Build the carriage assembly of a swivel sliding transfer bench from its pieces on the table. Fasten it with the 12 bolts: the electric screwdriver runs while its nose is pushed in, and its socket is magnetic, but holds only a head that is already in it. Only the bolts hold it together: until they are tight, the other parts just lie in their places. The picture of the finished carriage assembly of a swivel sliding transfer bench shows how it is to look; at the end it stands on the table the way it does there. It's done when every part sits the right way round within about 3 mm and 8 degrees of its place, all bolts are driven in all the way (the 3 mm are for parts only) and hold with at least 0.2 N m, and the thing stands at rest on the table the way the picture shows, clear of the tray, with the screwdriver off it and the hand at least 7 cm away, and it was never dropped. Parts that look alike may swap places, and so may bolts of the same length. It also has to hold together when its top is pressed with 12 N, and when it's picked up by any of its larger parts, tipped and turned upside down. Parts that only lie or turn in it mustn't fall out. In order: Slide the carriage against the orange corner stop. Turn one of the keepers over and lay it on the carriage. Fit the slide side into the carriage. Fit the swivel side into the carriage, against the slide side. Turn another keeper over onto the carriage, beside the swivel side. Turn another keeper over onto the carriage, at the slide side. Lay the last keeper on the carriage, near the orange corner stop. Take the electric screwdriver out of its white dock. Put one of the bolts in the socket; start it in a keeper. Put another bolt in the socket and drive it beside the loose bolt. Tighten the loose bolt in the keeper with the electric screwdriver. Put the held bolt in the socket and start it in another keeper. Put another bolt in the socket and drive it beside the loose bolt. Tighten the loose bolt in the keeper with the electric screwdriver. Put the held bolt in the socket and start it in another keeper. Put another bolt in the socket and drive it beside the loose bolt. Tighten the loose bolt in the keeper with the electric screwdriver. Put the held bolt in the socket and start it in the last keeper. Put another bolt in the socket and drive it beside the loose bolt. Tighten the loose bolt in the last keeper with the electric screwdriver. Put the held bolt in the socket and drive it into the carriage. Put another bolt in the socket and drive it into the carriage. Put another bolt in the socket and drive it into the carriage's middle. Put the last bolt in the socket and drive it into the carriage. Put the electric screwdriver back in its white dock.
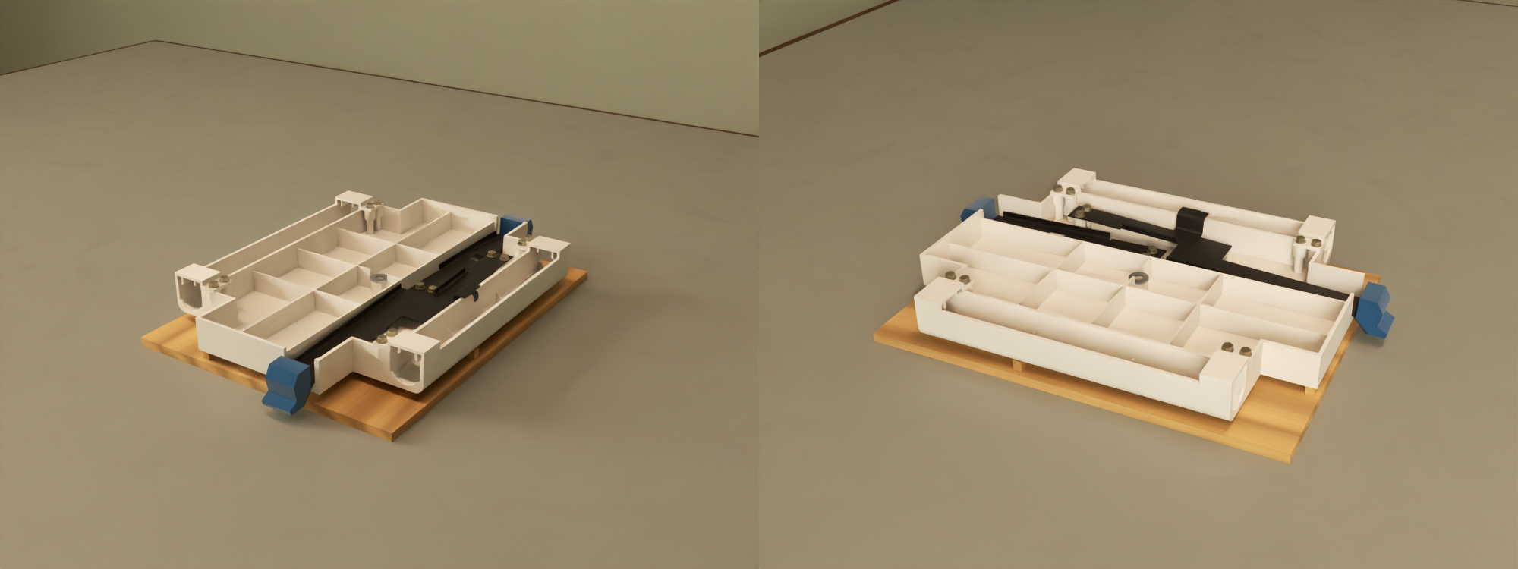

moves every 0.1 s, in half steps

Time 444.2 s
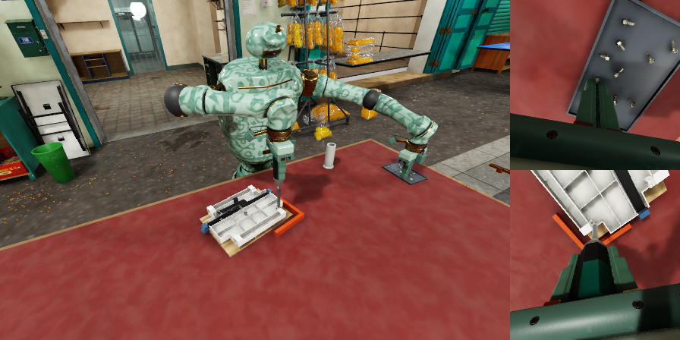C534 R515607394500600502473498596033e443549410 L650651445499600501584500554002e631588515

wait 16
R498500501
R498502501 L498498501
R500506500e503496501 L498496501
R500508500 L499484498
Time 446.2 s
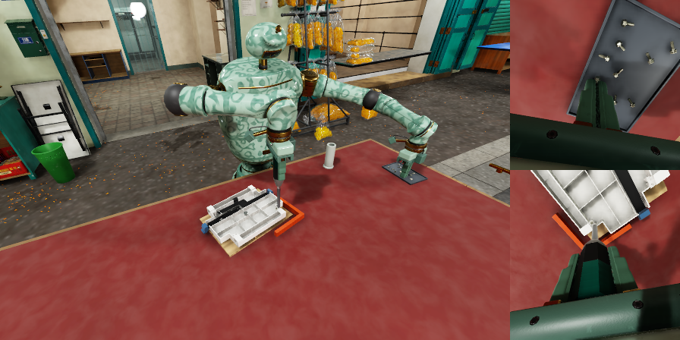C534 R515608394500600502473498596033e443549410 L650650445499600501584500554002e632588515

L499468498
R498504501 L485462497499498503500
R498506501 L462464494502492508500
L436472486504488514500
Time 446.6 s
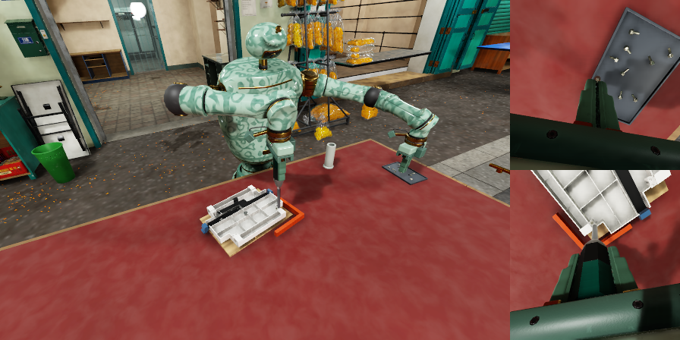C534 R515608394500600501473499596033e443549410 L646643445496600501582503557002e632585515

L412480479504484519500
L398486475504480523500
R499504503 L394490473505480525500
L395488470507480524500e489492469
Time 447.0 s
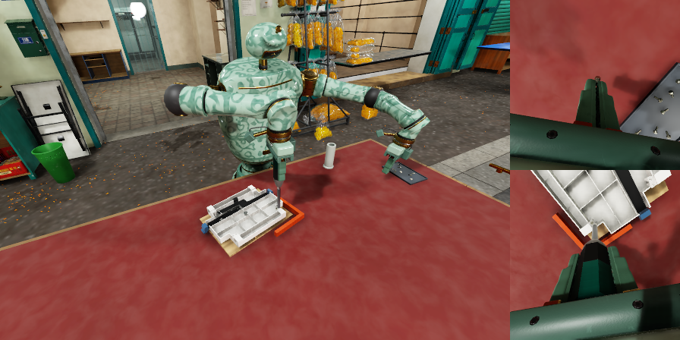C534 R515608394500600501473499596033e443549410 L625640439480598503573513568002e631584510

R498506501 L396486468507480524500
L397484469507480524500
L396484472509480523500
L398486475510480522500
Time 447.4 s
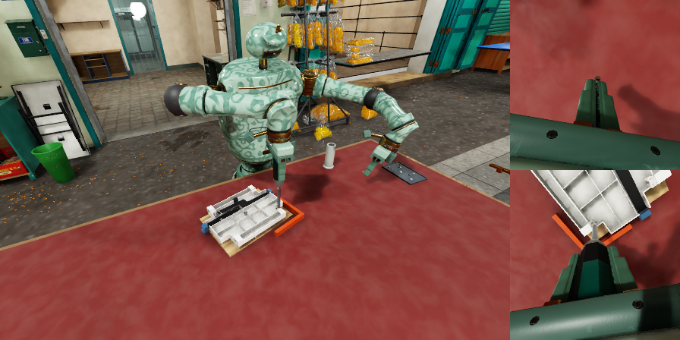C534 R515609394500600501473499596033e443549410 L599636432461592504557520580002e628583503

R498506501 L396488476510482522500
L397488474510482522500
R500506500 L395486470511482524500
L397486469511482524500
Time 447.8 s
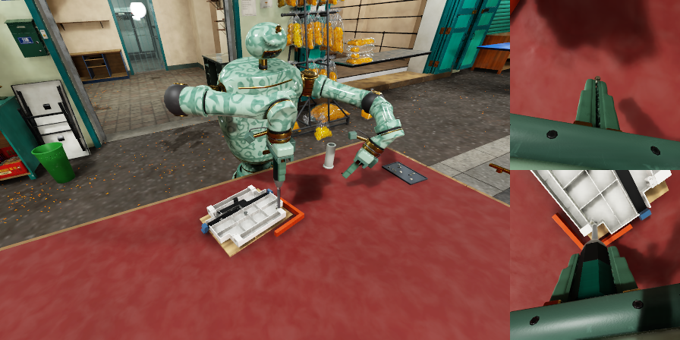C534 R515609394500600502473498596033e443549410 L576634426446584506541521589002e623585494

L400488470513482523500
R498506501 L401488472513482523500
L401486472513484523500
L401484472515484522500
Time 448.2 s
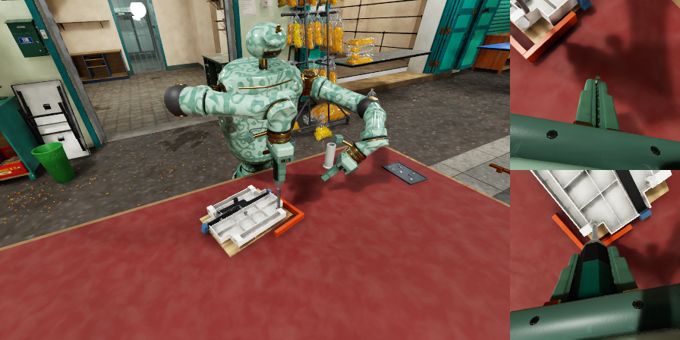C534 R515609394500600502473498596033e443549410 L554631419432573507527516595002e615588485

L401482469515484522500
L400482467515486522500
R498506501 L401482469516486521500
L402482471516486521500e443524466
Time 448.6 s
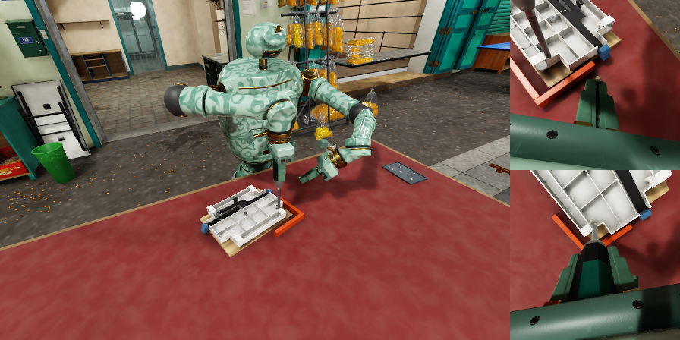C534 R515609394500600502473498596033e443549410 L532627412420560508514506599002e605591476

R498506501 L406484469516486521500e436534470
L416498474513490518500e436542477
L433518483510492513500
L454536492
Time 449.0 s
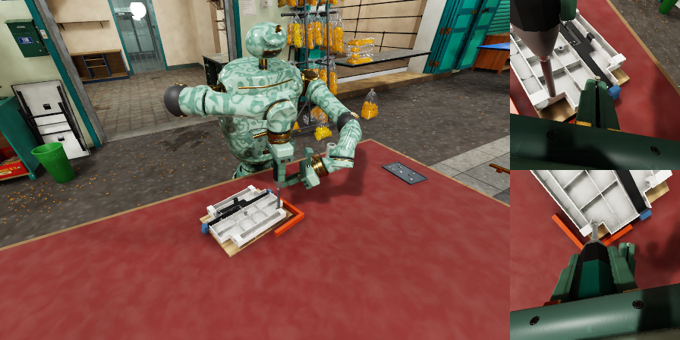C534 R515609394500600502473498596033e443549410 L516627408414550508508498600002e591598470

L471552498501498502500
L482554501
L488544503
L493530504
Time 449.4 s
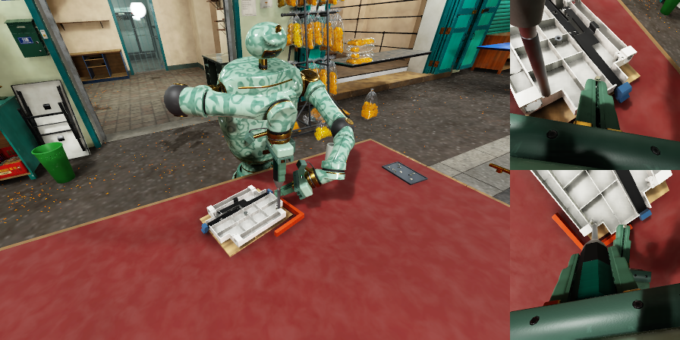C534 R515609394500600502472498596034e443549410 L511638408413549507507497600002e586604470

L497520502
L498512501
L498510501
L498510501
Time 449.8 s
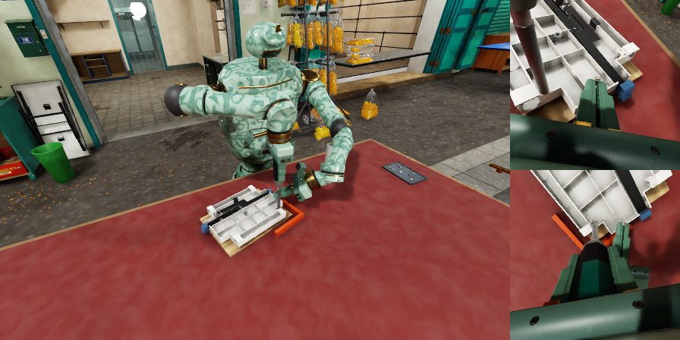C534 R515609395500600501473499596034e443549410 L511640408413548507507498600002e585605471

hold
hold
hold
hold
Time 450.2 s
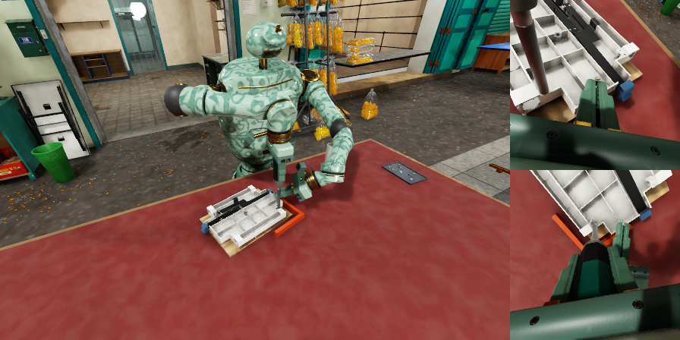C534 R515609394500600501473499596034e443549410 L511640408413548507507498600002e585605471

hold
hold
R497502499
R499498498
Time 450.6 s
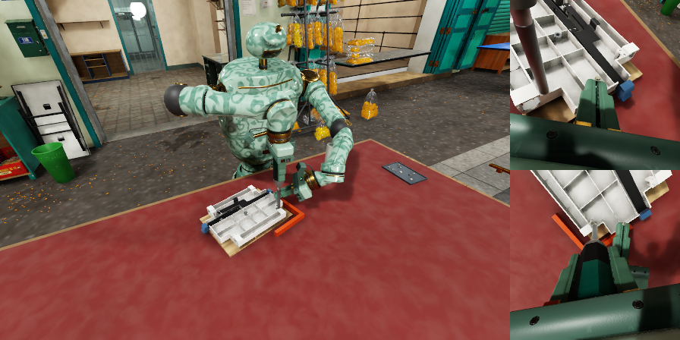C534 R515609394500600501473499596034e443549410 L511640408413548507507498600002e585605471

R499492498
R500486500
R497480499
R497480499
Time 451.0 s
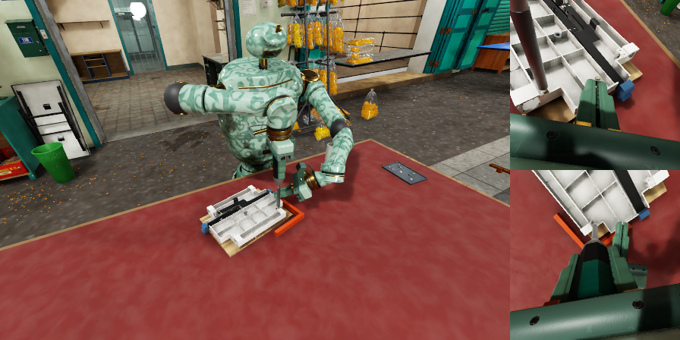C534 R515606394500600502473498596034e443548411 L511640408413548507507498600002e585605471

R496488498
R493492495
R490496494
R490500494
